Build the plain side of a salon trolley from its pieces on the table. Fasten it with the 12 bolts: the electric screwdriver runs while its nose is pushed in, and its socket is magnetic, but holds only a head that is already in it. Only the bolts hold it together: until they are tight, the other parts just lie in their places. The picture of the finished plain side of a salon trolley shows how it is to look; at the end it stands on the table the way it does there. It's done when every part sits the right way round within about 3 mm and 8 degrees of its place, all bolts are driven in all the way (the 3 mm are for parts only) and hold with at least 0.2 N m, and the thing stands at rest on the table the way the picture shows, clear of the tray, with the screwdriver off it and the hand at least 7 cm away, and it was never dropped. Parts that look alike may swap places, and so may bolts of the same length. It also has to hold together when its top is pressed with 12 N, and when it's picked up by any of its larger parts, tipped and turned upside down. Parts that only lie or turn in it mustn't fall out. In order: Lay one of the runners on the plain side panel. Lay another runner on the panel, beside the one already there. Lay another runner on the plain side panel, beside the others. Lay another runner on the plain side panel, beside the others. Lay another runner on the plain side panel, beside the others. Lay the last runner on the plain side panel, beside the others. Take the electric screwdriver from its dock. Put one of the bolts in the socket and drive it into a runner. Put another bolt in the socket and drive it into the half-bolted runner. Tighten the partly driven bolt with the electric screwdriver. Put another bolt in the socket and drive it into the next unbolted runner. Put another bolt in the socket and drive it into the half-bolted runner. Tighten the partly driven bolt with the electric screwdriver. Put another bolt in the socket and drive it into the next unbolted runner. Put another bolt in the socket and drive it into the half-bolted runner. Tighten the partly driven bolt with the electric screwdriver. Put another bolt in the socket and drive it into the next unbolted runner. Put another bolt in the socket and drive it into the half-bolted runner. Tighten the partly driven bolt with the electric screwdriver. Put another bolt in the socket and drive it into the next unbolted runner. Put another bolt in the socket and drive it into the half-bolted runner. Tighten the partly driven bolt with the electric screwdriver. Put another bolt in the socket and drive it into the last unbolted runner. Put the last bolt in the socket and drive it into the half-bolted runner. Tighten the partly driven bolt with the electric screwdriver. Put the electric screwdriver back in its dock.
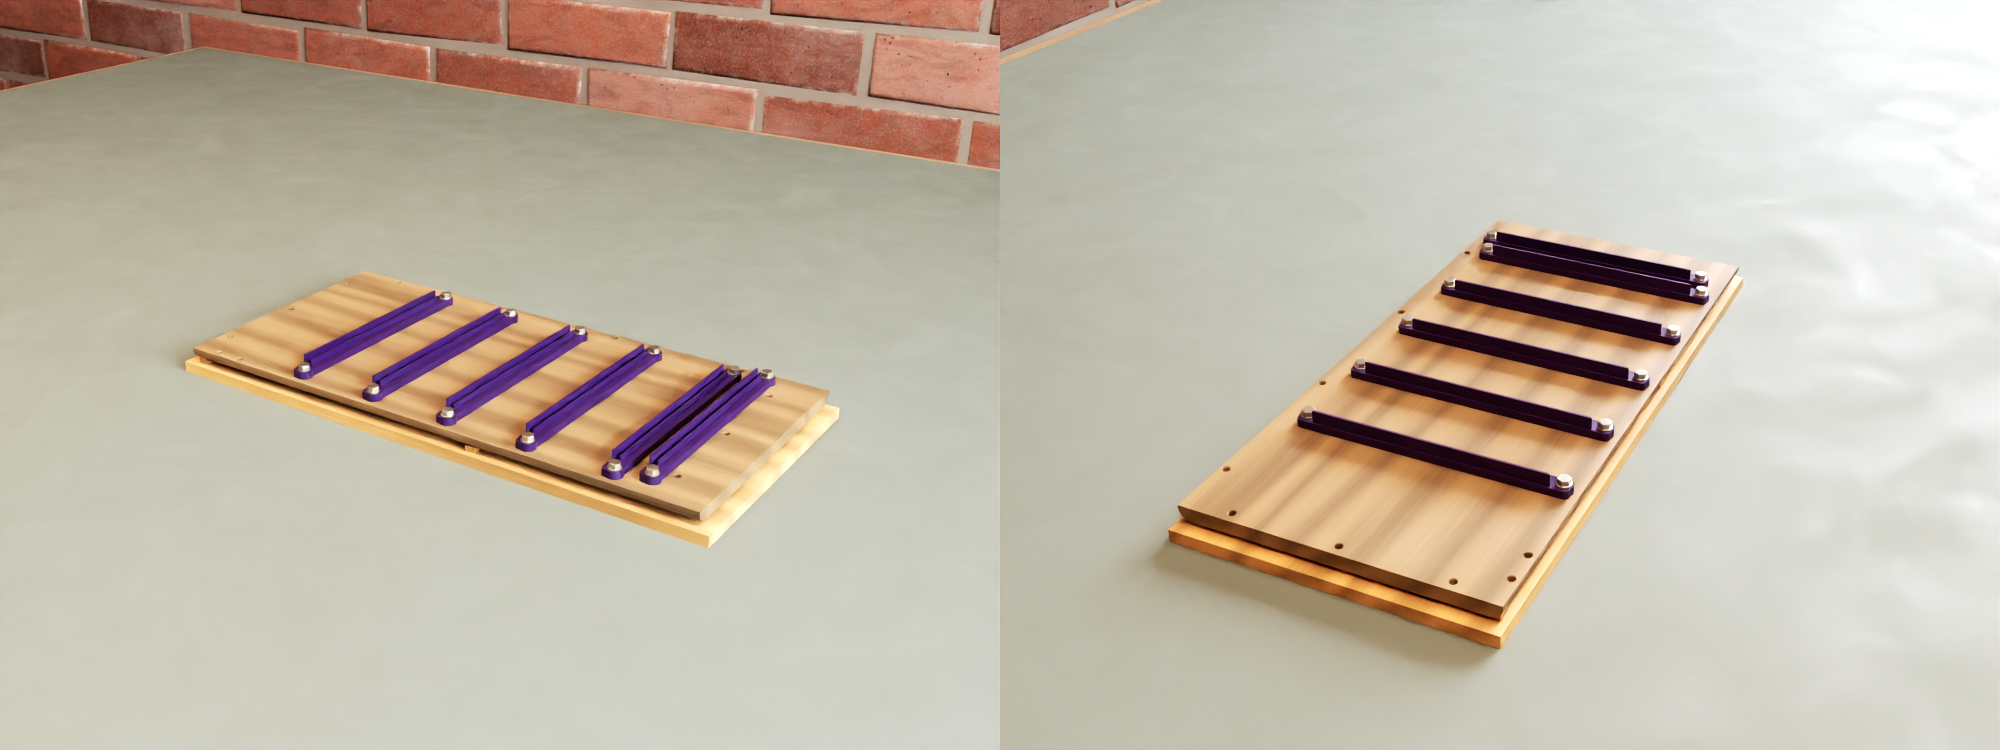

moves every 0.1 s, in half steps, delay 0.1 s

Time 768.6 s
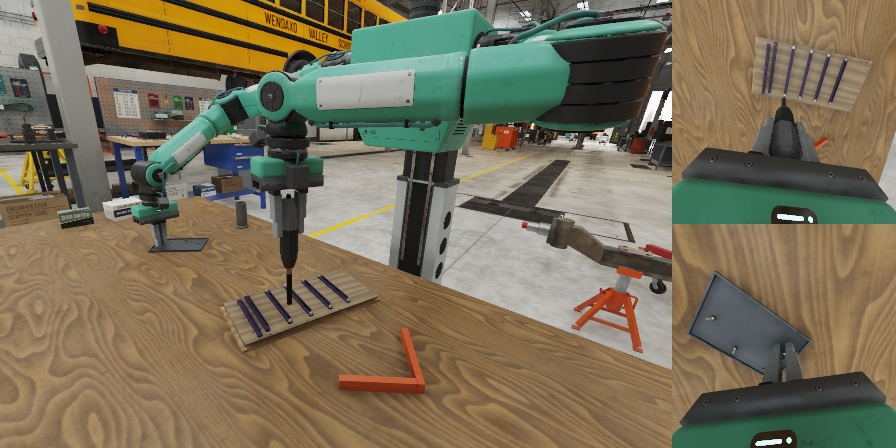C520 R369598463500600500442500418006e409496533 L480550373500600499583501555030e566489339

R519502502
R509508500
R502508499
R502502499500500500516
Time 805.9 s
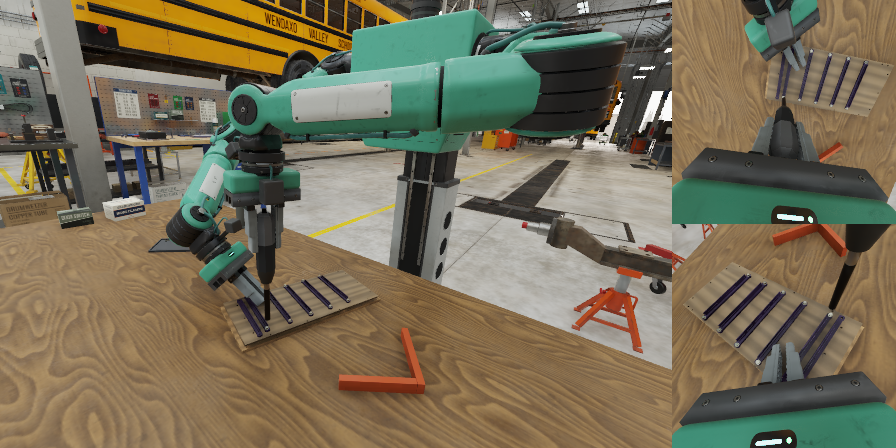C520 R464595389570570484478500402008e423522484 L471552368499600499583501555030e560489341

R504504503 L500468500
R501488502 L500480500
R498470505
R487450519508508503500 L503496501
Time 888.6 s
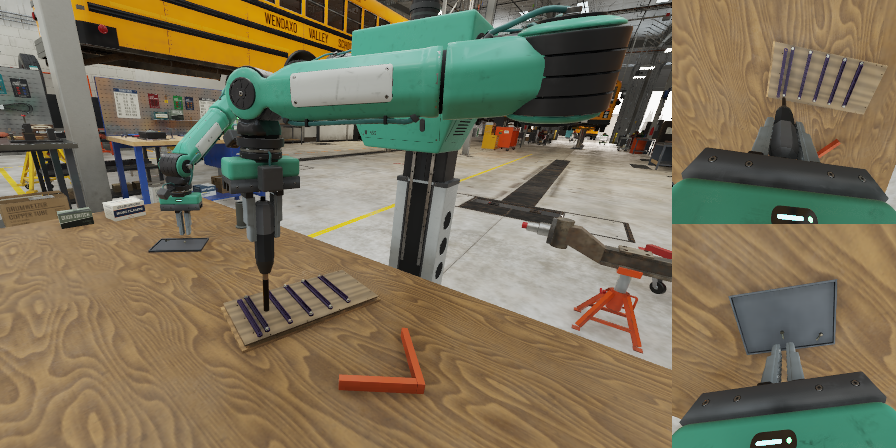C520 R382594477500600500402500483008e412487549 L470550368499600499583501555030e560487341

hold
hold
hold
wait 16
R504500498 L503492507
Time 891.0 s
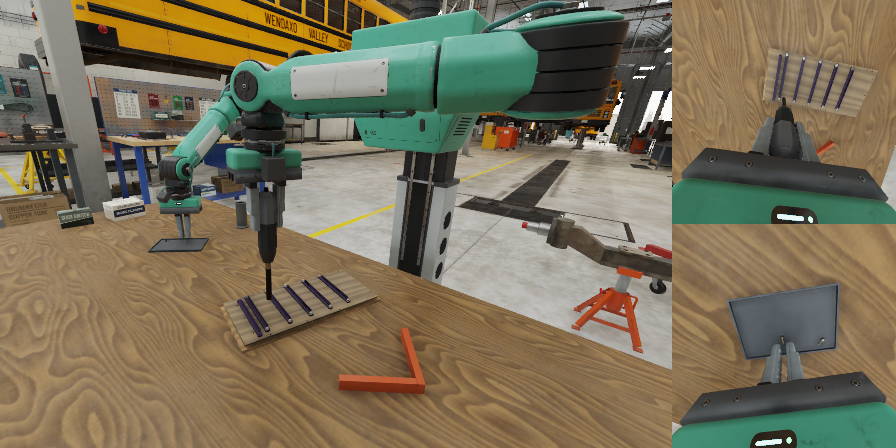C520 R382598476500600500402500483008e411489546 L471545376499600499583501555030e558486342

R503514501 L509448589
R502508499498500501500 L508450587
L508454582
R504500498500500500492 L507460570
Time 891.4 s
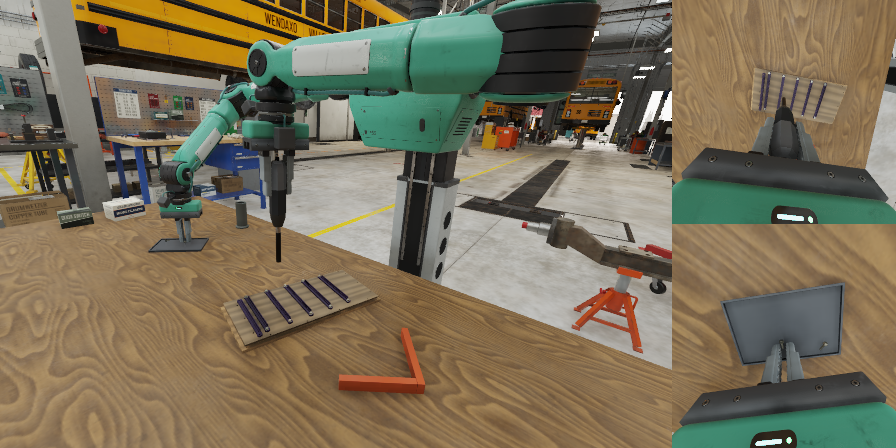C520 R382600476500600499402500483008e411490546 L472536393499600499583501555030e553483344

L504470551
L505480529
L505488511
R503500501
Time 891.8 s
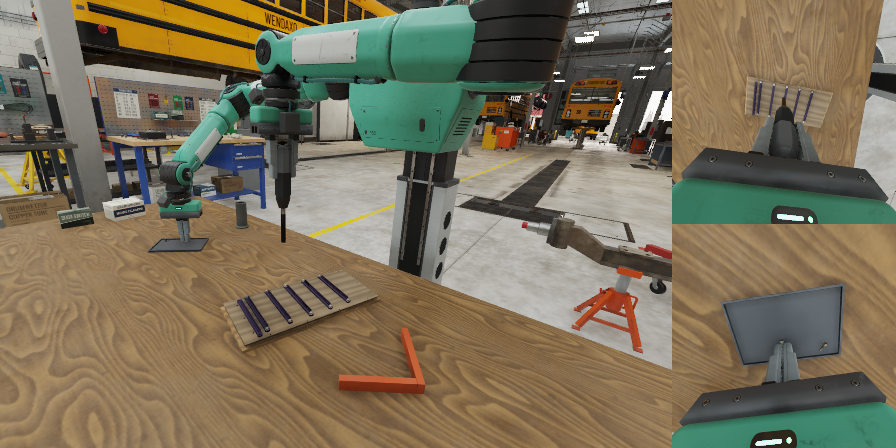C520 R382600475500600500402500483001e411490545 L473531403499600500583501555030e547480346

hold
R503492501
R503474501
R509454496499498498500 L503496501
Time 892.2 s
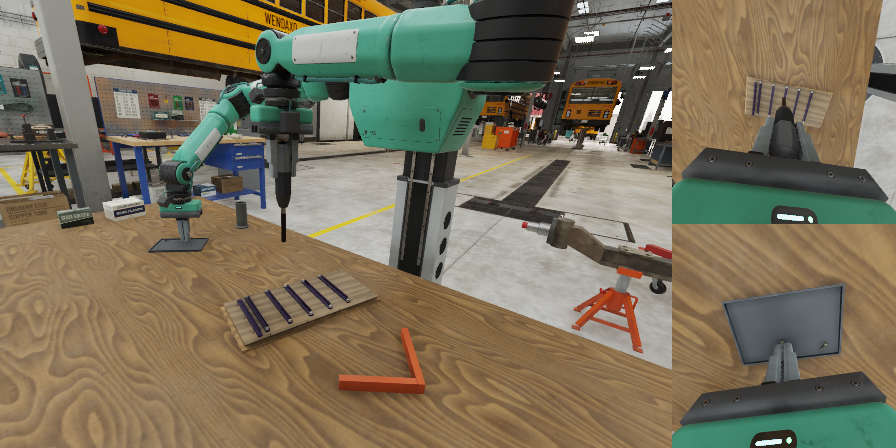C520 R382599476501600500402500483001e411490545 L473531403499600500583501555030e547480346

R527440483500490491500
R547444464502480481500
R564468447502470472500
R575490440500466467500
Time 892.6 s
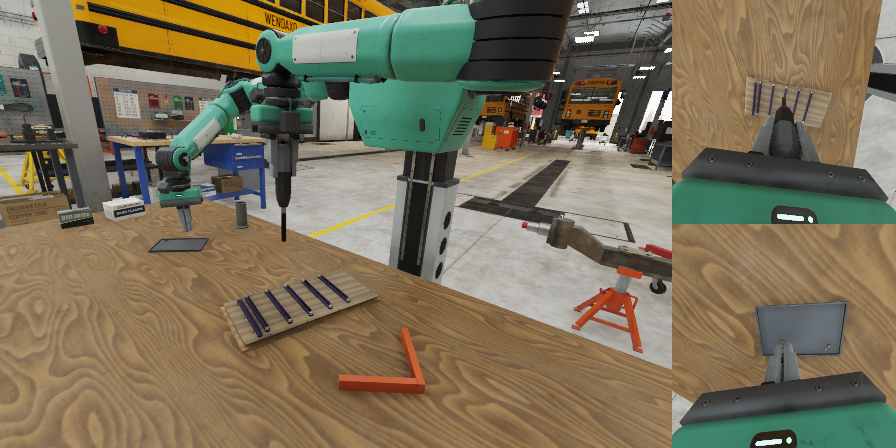C520 R391588468513599501406513469002e410488544 L473531403499600500583501555030e547480346

R580492440497464466500e486518443
R584488444494464465500
R586486443493466466500
R586488443490466465500
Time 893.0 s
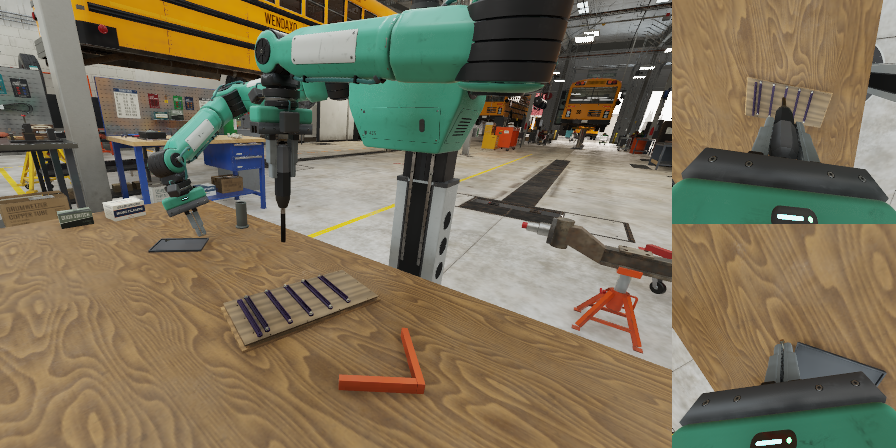C520 R409586455538592504424534444002e408492533 L473531403499600500583501555030e547480346

R582490441487468464500
R582492439487470464500
R580492440485470465500
R580488440483470464500
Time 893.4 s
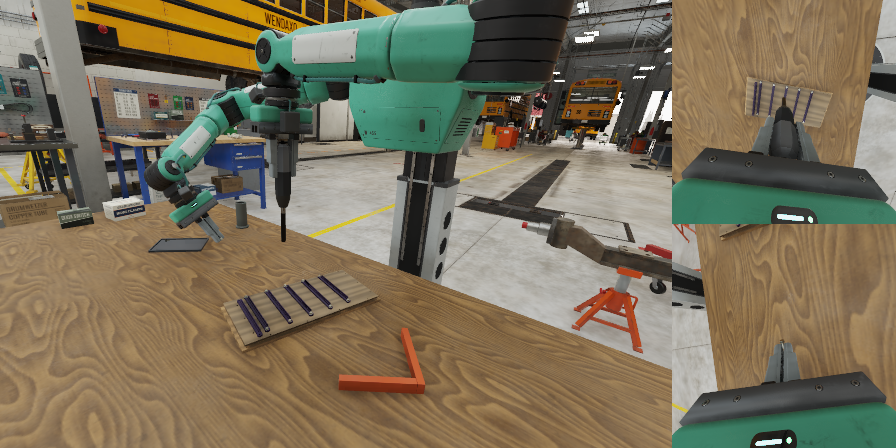C520 R424585443558581507448544427002e408498523 L473531403499600500583501555030e547480346

R580486440480472463500e512538432
R578488441478476464500
R576488441476478463500
R577490443476478463500
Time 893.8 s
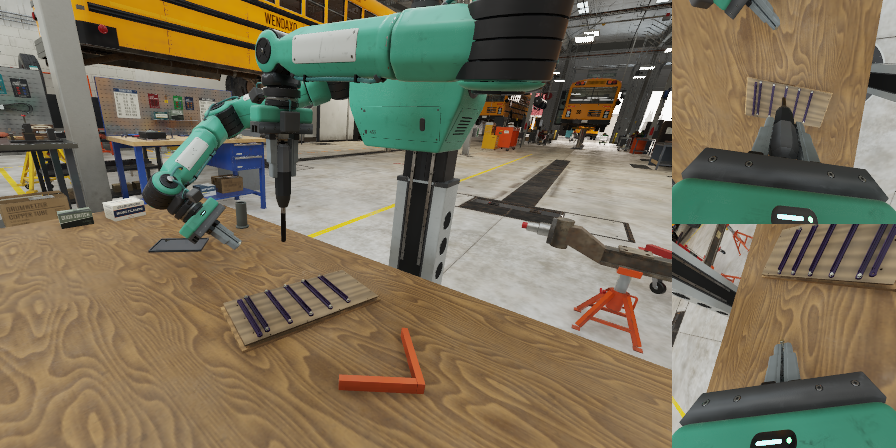C520 R443582428579561510480540410002e411509507 L473531403499600500583501555030e547480347

R576488441476480463500
R576486441473482462500
R575488440471484463500
R573488439471488463500e543546428
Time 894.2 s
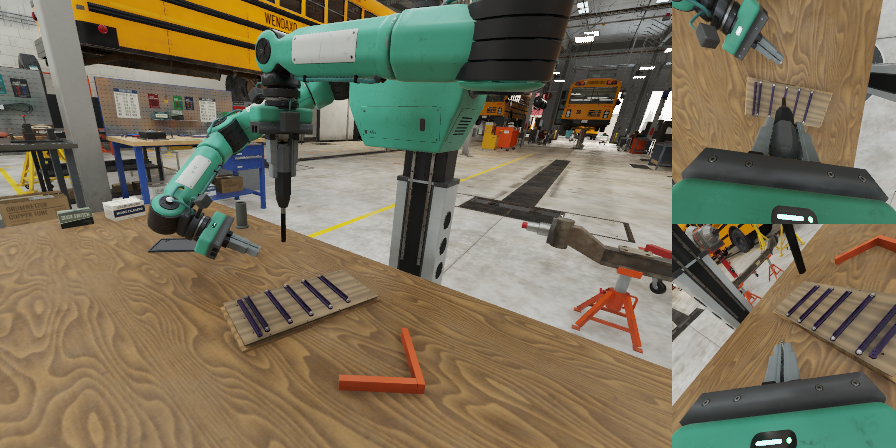C520 R457580416590541512501525403002e417517496 L473531403499600500583501555030e547480347

R572488441472490465500
R564488449476492469500
R547490464482494477500
R528494480489498487500
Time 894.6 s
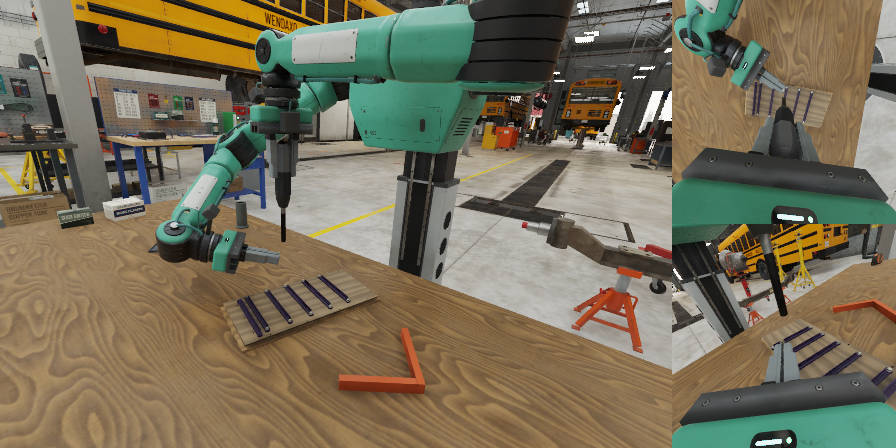C520 R471578404597519513512504401002e427527483 L473531403499600500583501555030e547480347

R513496494496500495500
hold
hold
hold
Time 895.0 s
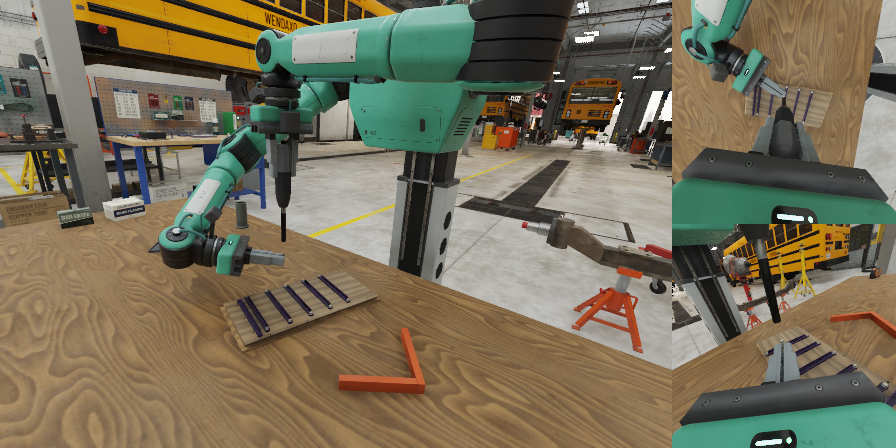C520 R473578402598516513513500401002e429529480 L473531403499600500583501555030e547480347

hold
R503498501
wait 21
L503504501
L502518499
L502526499
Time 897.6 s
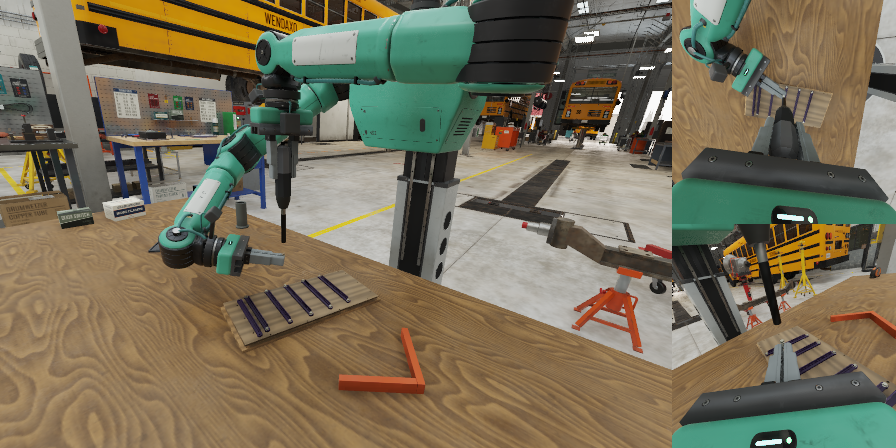C520 R473578402598516513513500401002e429529480 L473533403499600500583501555030e547481347

L503524501
L503518501
L502510499
L502504499
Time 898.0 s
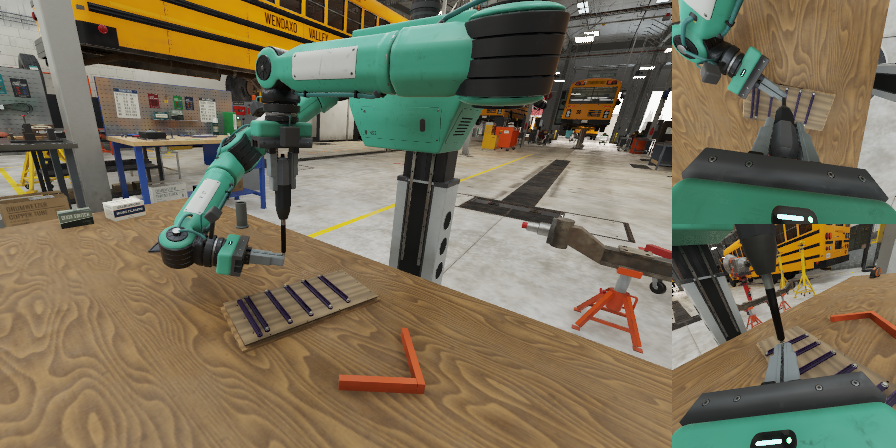C520 R473578402598516513513500401002e429529480 L473538403499600500583501555030e547484347

L501498497
L503496496
L505496497
L507498501498496501500
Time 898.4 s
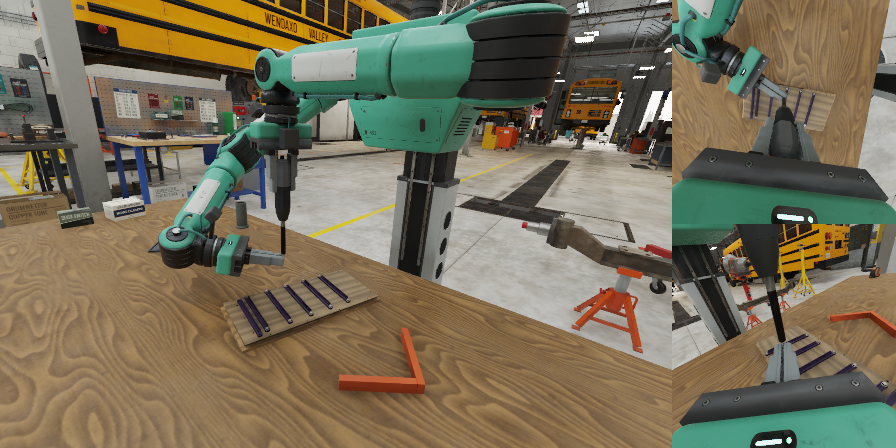C520 R473578402598516512513500401002e429529480 L473538402499600500583500555030e548484347

L508498503497488499500
L504498505499478498500
L502498504499470498500
L499498503499464498500
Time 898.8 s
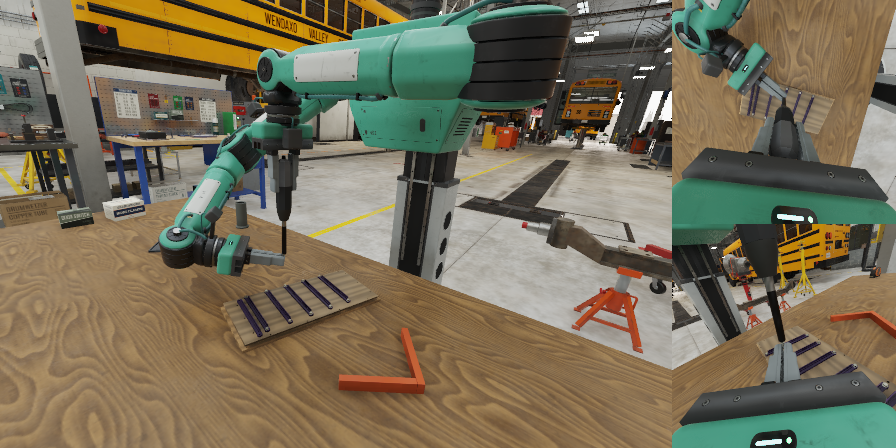C520 R473578402598516513513500401002e429529480 L473538403499600500576501565030e548484347

L498498501499462498500
L501498497500460500500
L503498496500460500500
L505496497498464501500
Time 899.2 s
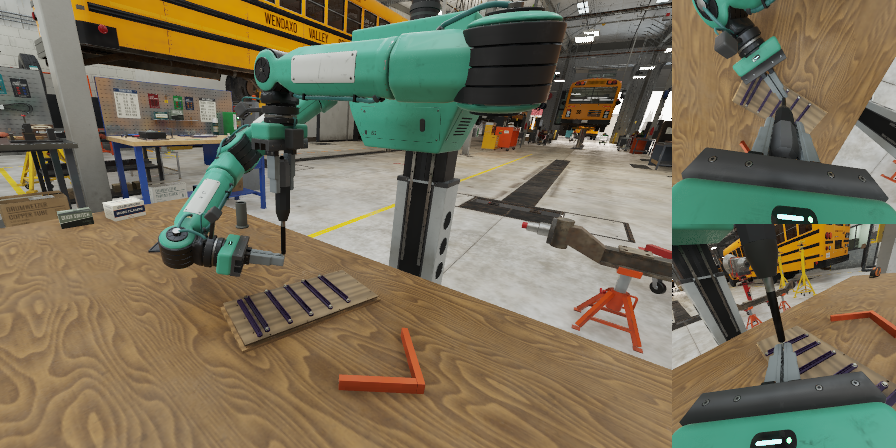C520 R473578402598517513513500401002e429529480 L472538402500600500550500587030e548486347

L504496500498470501500
L504498500497494499500
L503498501497530499500
L503498501497556499500
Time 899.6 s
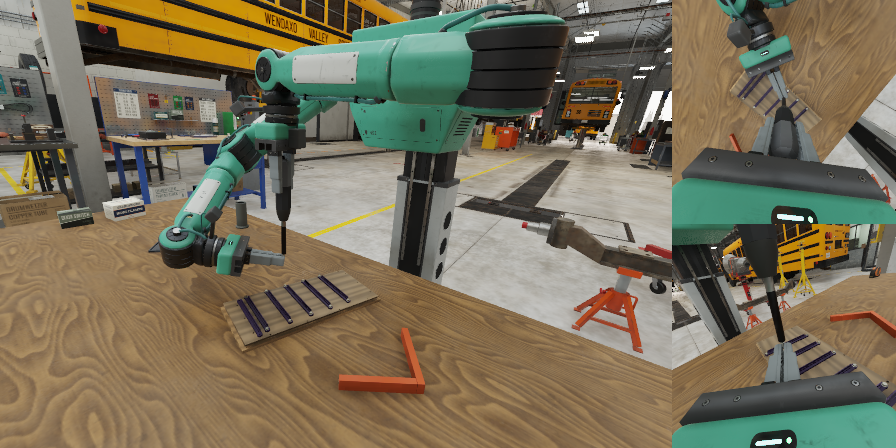C520 R473578402598517512513500401002e429529480 L473538402499600500548500588030e548486347

L504498500499566498500
L504498500500566500500
L504498500498566501500
L504496500497568499500
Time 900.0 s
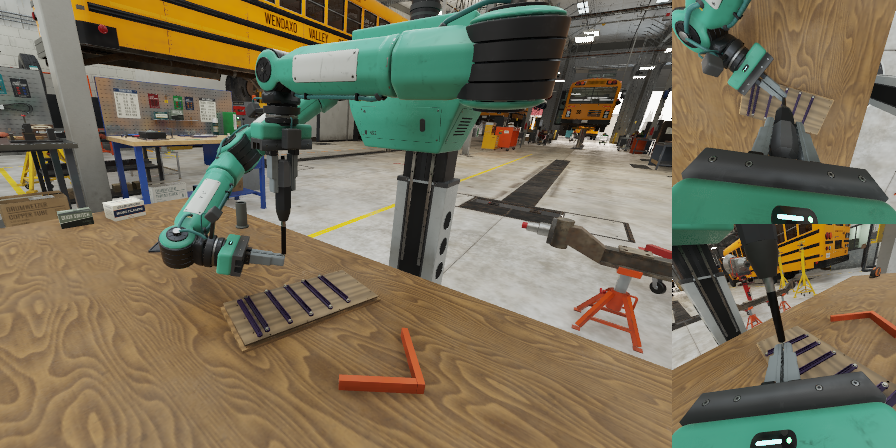C520 R473578402598516513513500401002e429529480 L473538402499600500585501553030e548484347

L504494500497568499500
L504494500499566498500
L504496498499562498500
L504496498497542499500
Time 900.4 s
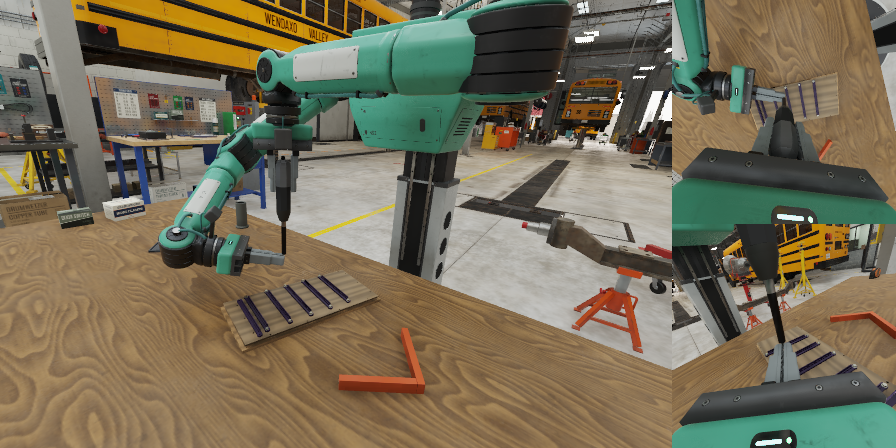C520 R473577402598516512513500401002e429529480 L473538402499600500600501505030e548482346

L503496501498510501500
L503496501497486499500
L503496501497472499500
L502498499500476500500
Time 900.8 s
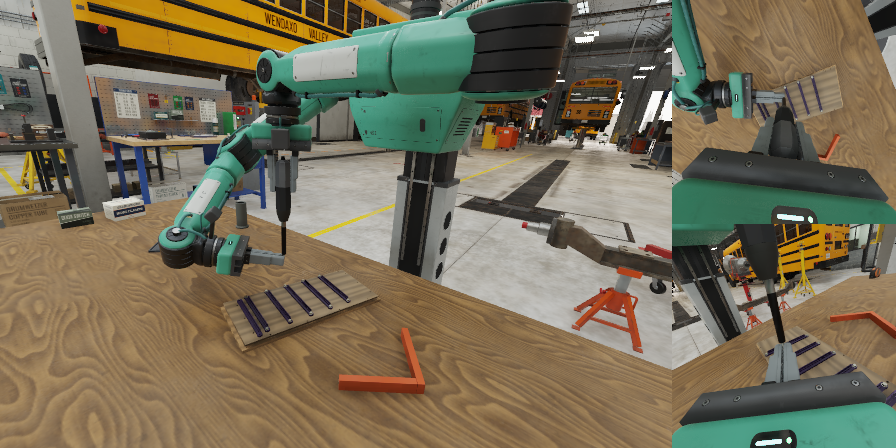C520 R473578402598516512513500401001e429529480 L473538403499600500600501507030e548482346

L502498499500488500500
hold
L503496501
hold
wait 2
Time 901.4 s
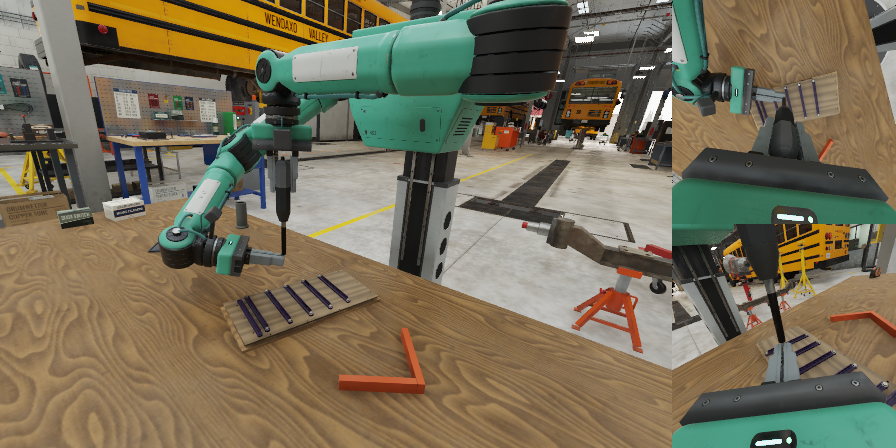C520 R473578402598516513513500401002e429529480 L473538402500600500599500515030e548483347

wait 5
L504496500497500499500
hold
hold
hold
L502496499498490501500
L502496499498474501500
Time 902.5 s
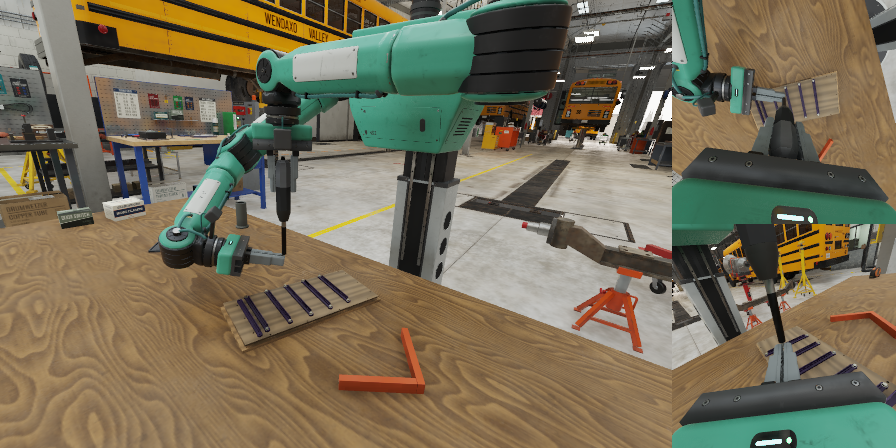C520 R473578402598516513513500401002e429529480 L473538403500600500599500515030e548482347

L502496499497460499500
L504496498497452499500
L504496500497446499500
L504496500497446499500
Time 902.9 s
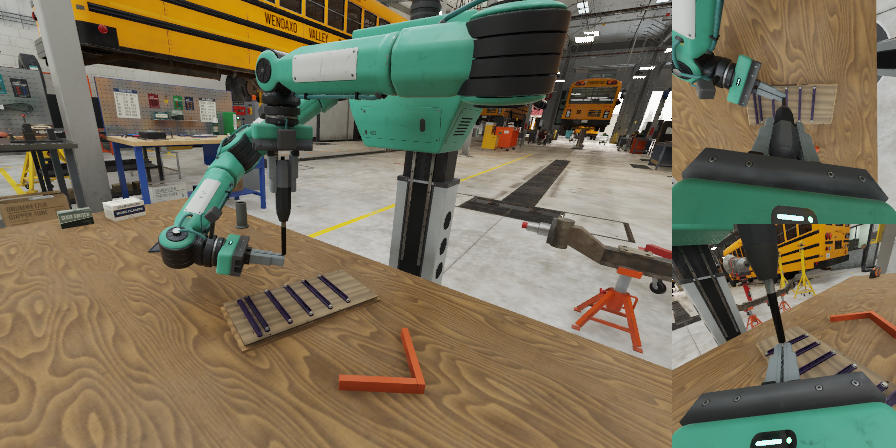C520 R473578402598516513513500401001e429529480 L473538402499600500589500547030e548484347

L503496501497446499500
L502496499497446499500
L502496499497448499500
L503496501497448499500
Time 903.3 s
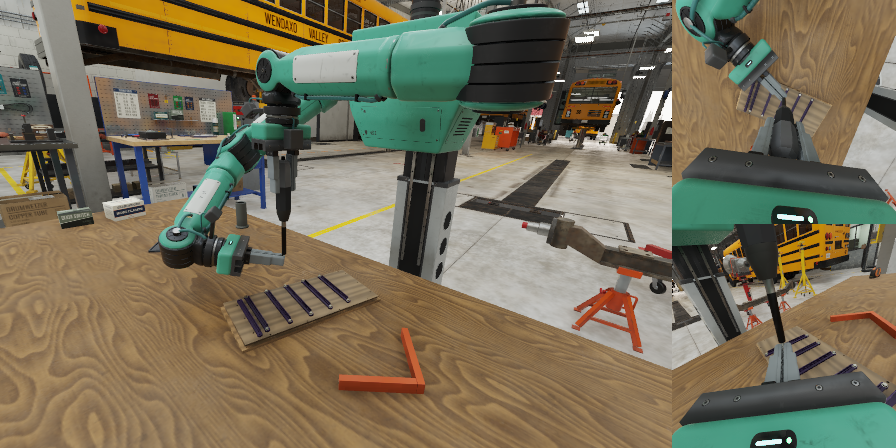C520 R473578402598516513513500401001e429529480 L473538402500600500562500578030e548485347

L503496501497454499500
L503496501498462501500
L502496499500478500500
L502496499499500498500
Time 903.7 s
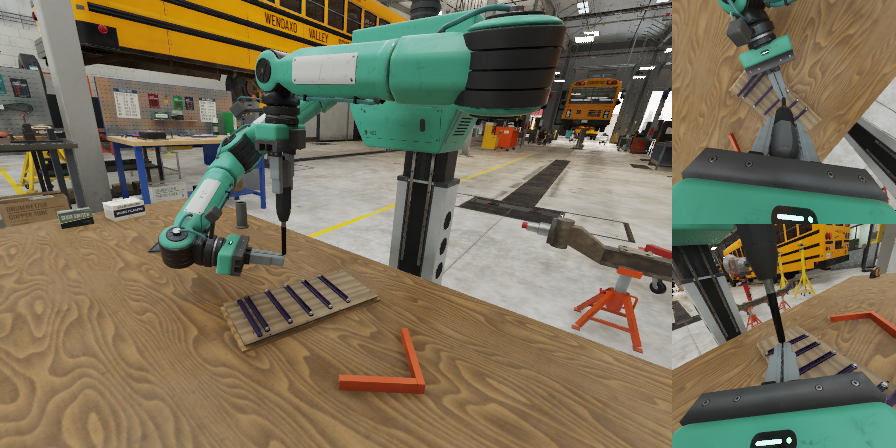C520 R473578402598516513513500401001e429529480 L473538403499600500534500594030e548486347

L503498501497516499500
L504498500498524501500
L504496500498522501500
hold
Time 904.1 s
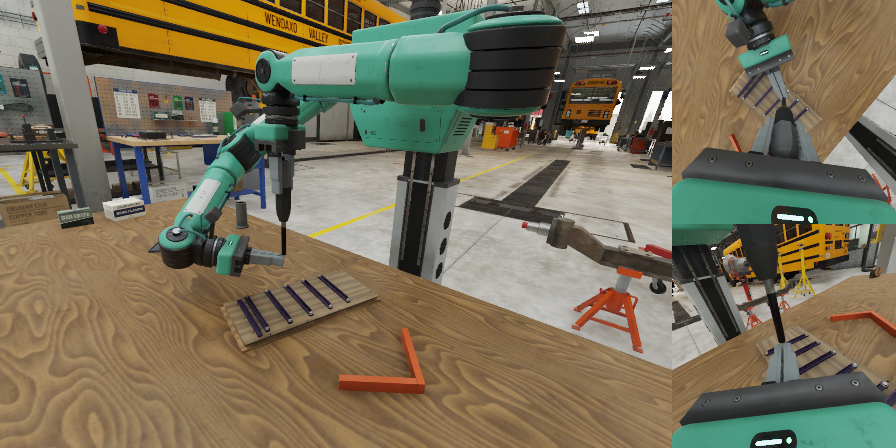C520 R473578402598516513513500401001e429529480 L473539403500600500543500590030e548486347

hold
hold
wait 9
L502492499499502498500
L503480501499510498500
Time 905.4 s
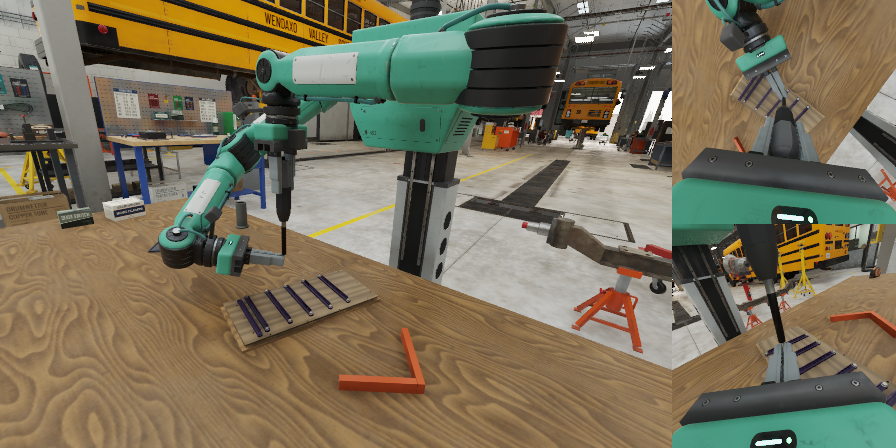C520 R473578402598516513513500401002e429529480 L473538403499600500547500588030e548486347

L503468501498524501500
L504464500498550501500
L505468497500564500500
L504476498502552499500
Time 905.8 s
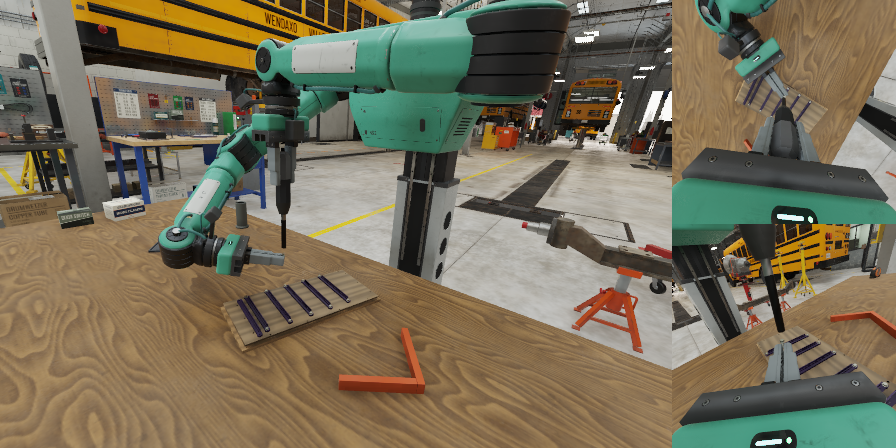C520 R473578402598516513513500401002e429529480 L473534402500600499565501576030e547482347

L504484498502532499500
L503492501500514500500
L503496501
hold
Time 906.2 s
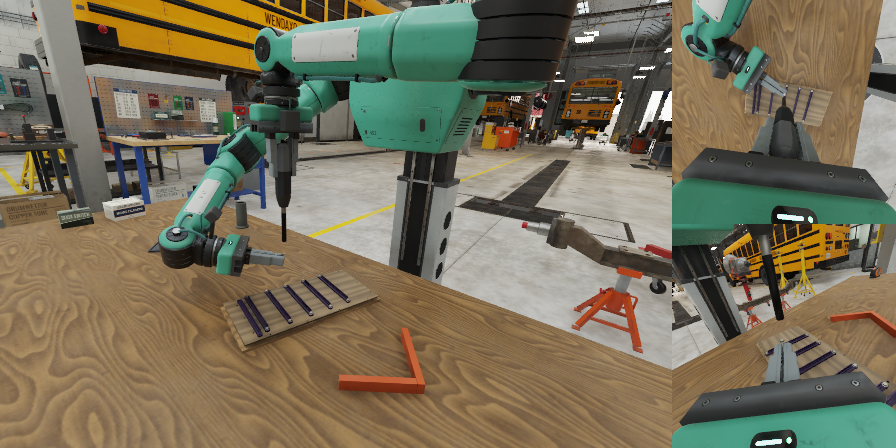C520 R473578402598516513513500401002e429529480 L473530402500600500583500556030e548480346

L503496501500500500500
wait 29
L503500501
L502514504
L502526504
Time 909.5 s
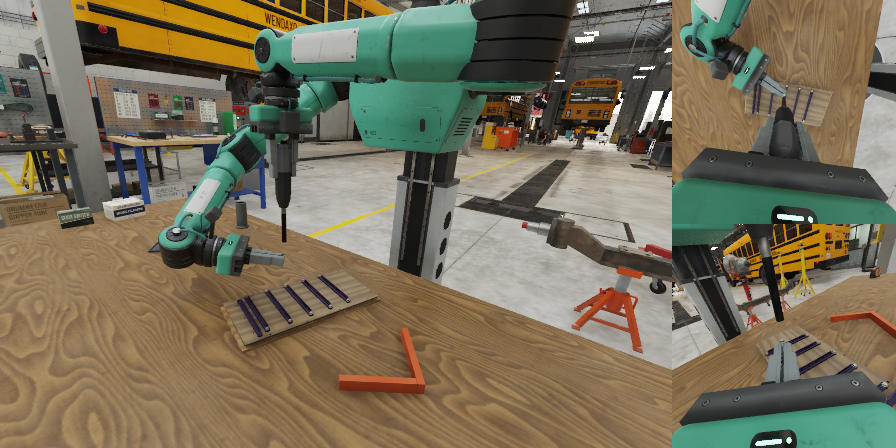C520 R473578402598516513513500401002e429529480 L473532402500600500583500556030e547481346

L502528504
L502524504
L504514503
L503504501
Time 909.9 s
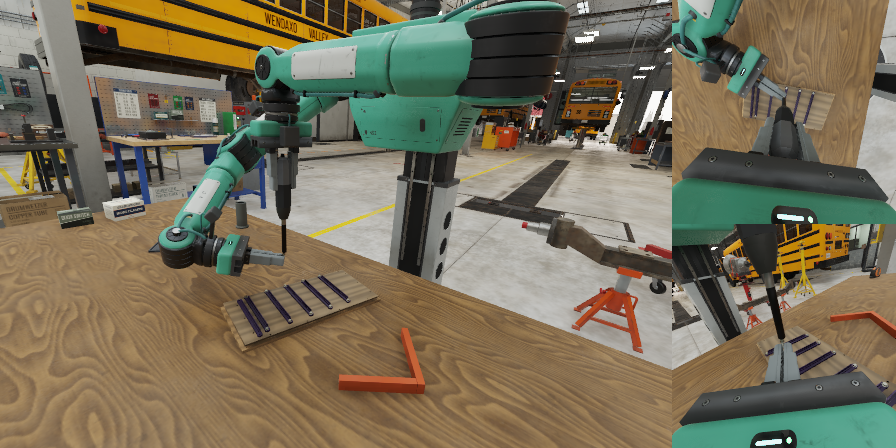C520 R473578402598516513513500401002e429529480 L473538403500600500583500556030e547484347

L500500500
hold
L504500500
L507500501
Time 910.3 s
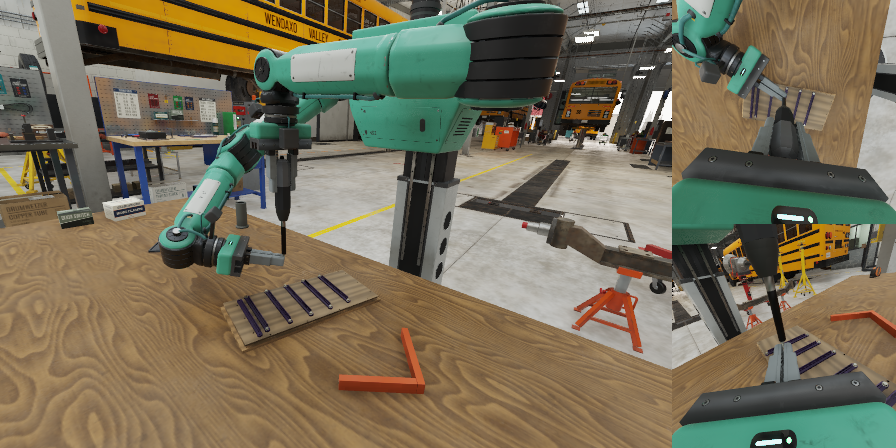C520 R473578402598517513513500401002e429529480 L473538402500600500583500556030e547484347

L508498503500492500500
L504498505500482500500
L502498504499474498500
L499500503499466498500
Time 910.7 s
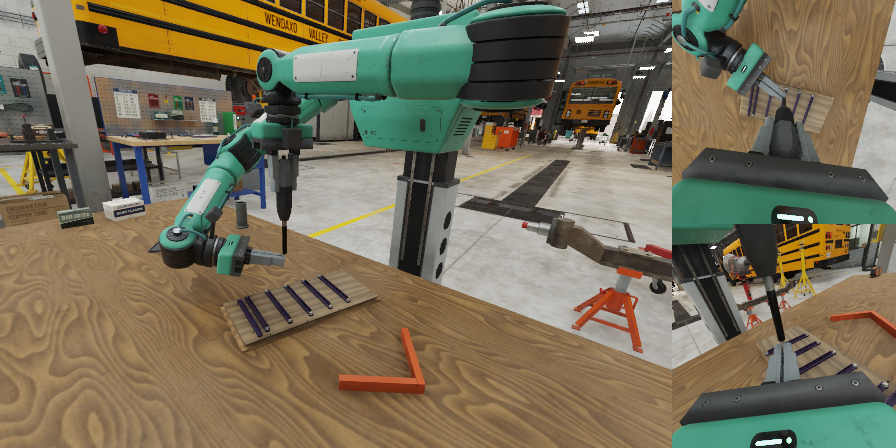C520 R473578402598517513513500401002e429529480 L473538403500600500578500563030e548484347

L498500501500462500500
L499500498500460500500
L503498496500460500500
R503496501 L505498497501462502500
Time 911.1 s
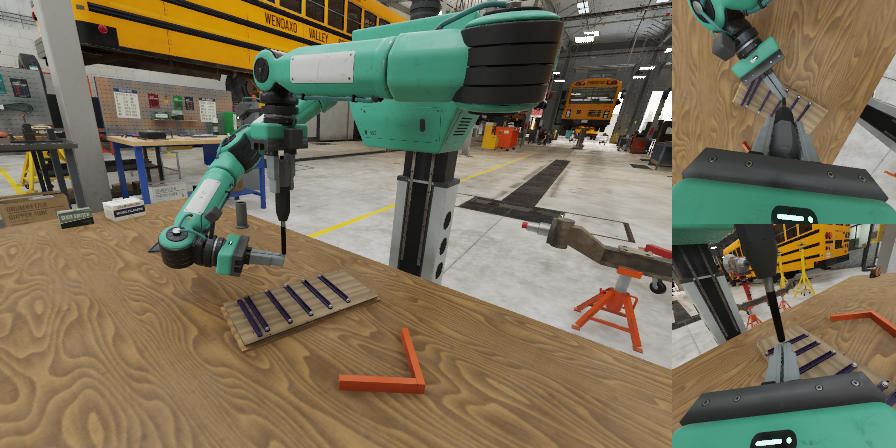C520 R473578402598517513513500401001e429529480 L472538403501600500556500583030e547485347

L504498498498468501500
L503496501497482499500
L503496501500516500500
L503496501500546500500
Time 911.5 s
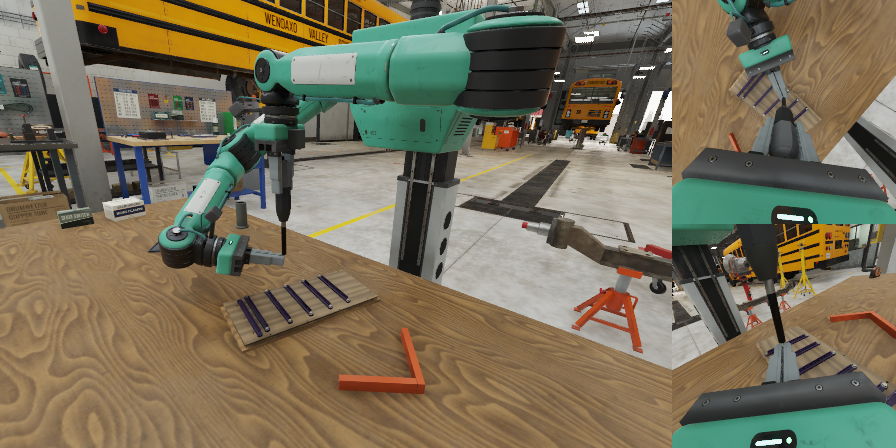C520 R473578402598516513513500401001e429529480 L473538402500600500545500589030e548486347

L504496503498562501500
L505496502498568501500
L505496502499568498500
L504496500499566498500
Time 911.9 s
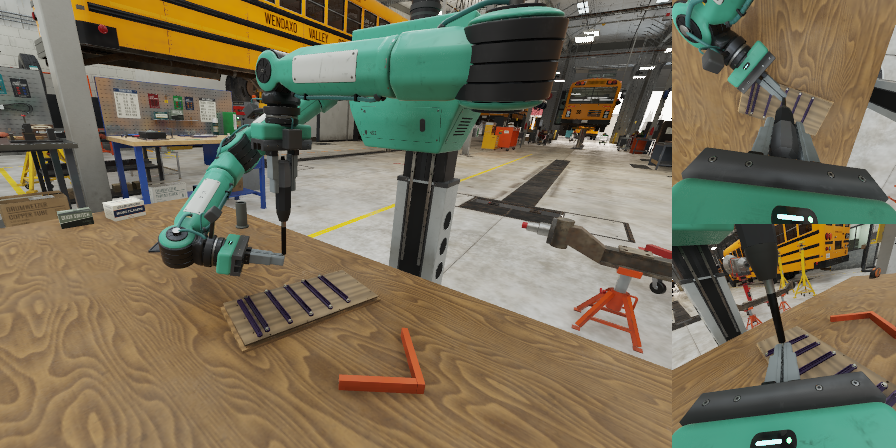C520 R473577402598516513513500401001e429529480 L473538403500600500578501562030e548484347

L503496501499566498500
L503496501500568500500
L503496501500564500500
L504496500500552500500
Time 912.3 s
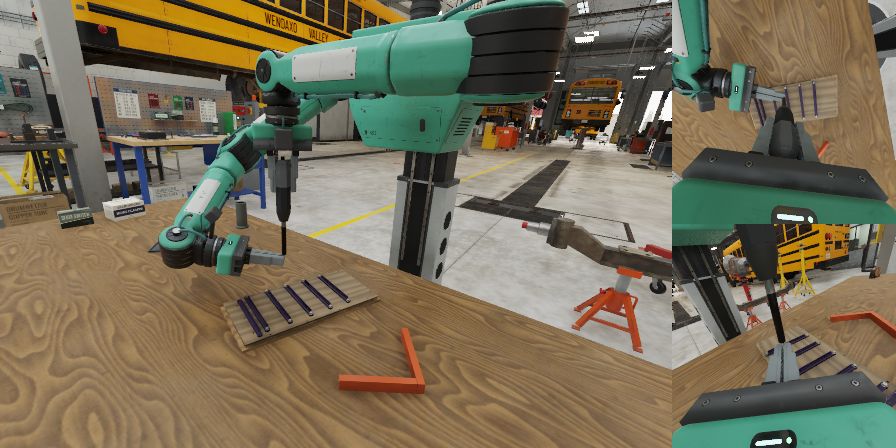C520 R473578402598516513513500401001e429529480 L473538403500600500599500516030e547483347

L503496501500522500500
L503496501497494499500
L503498501497478499500
L504498500500474500500
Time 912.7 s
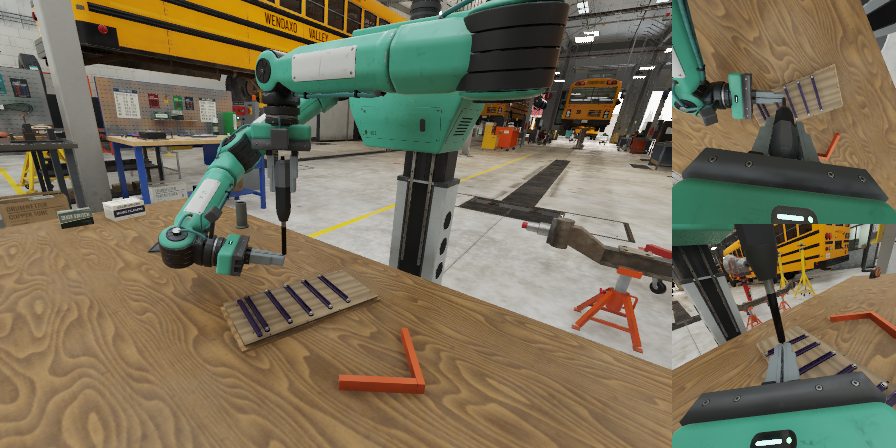C520 R473578402598516513513500401001e429529480 L473538403500600499600500507030e547482347

L504498500500482500500
hold
hold
hold
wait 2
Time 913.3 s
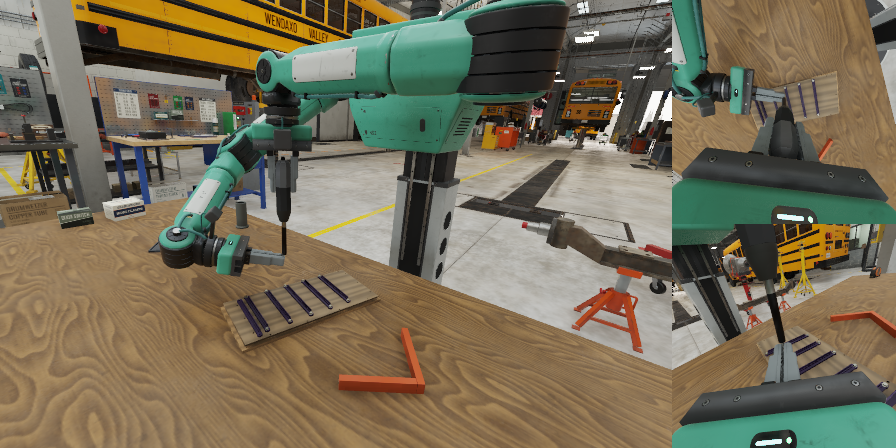C520 R473578402598516513513500401002e429529480 L473539403500600500599500515030e547482347

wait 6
L503496501500498500500
L503496501500484500500
L503496501499468498500
L502496499499456498500
L502496499500448500500
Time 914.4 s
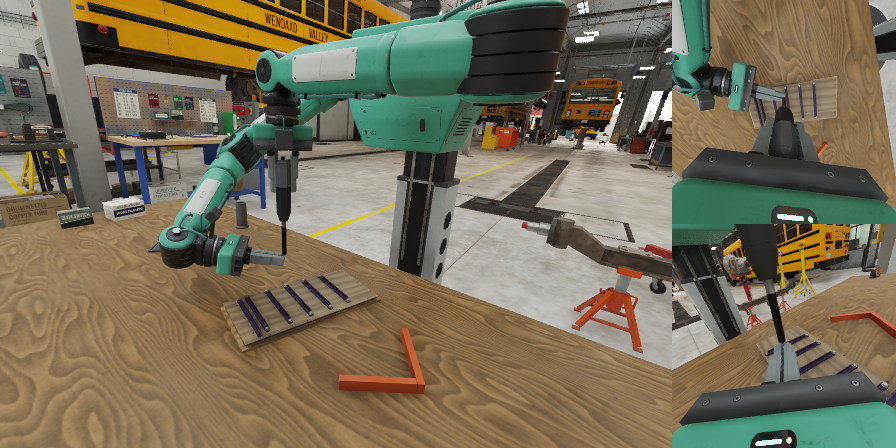C520 R473578402598516513513500401002e429529480 L473538403500600500595500532030e547483347

L502496499498446501500
L503496501498446501500
L503496501500446500500
L503496501500446500500
